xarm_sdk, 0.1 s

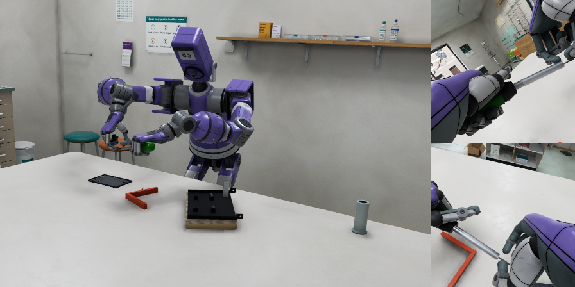R 658 -95 925, -10 38 -92, 88 -39 -26, 6, tips 18 32 106, 18 62 108, 7 44 74, -10 41 66. L 743 8 910, 28 -29 -92, -67 62 -40, 0, tips 65 -96 79, 21 -31 72, 5 -28 60, -11 -25 55. Base. Camera 2004 725 1324, -92 -31 -23, -33 94 4
right.set_servo_cartesian([658.2, -94.9, 925.1, -164.3, -17.2, 61.5])
right.set_gripper_position(50)
right.move_thumb(17.7, 32.1, 106.1)
right.move_index(17.9, 61.9, 107.7)
right.move_middle(6.6, 43.6, 73.8)
right.move_ring(-10.0, 40.5, 65.7)
left.set_servo_cartesian([742.8, 8.4, 910.1, -156.2, -1.1, -133.3])
left.set_gripper_position(0)
left.move_thumb(65.1, -95.5, 78.9)
left.move_index(21.0, -30.6, 72.2)
left.move_middle(4.7, -27.9, 60.4)
left.move_ring(-10.6, -25.1, 54.9)
base.move(0.0, 0.0, 0.0)

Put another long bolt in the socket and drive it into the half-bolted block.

right.set_servo_cartesian([658.7, -97.9, 932.1, -164.4, -17.3, 61.5])
right.set_gripper_position(53)
right.move_thumb(17.6, 32.2, 106.0)
right.move_index(17.9, 61.8, 107.6)
right.move_middle(6.6, 43.7, 74.2)
right.move_ring(-10.0, 40.5, 66.1)
left.set_servo_cartesian([742.5, 8.6, 911.3, -156.3, -1.1, -133.3])
left.move_thumb(64.7, -95.5, 79.8)
left.move_index(21.7, -31.1, 66.1)
left.move_middle(5.1, -31.6, 58.7)
left.move_ring(-11.4, -28.9, 50.5)
